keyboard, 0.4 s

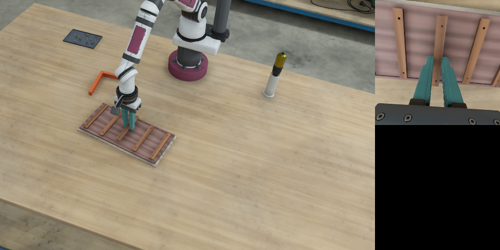R -121 981 849, 0 100 2, -90 0 44, 14. Camera 1781, 7 75 66, 100 -9 0

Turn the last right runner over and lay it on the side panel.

> a1 f2 x5
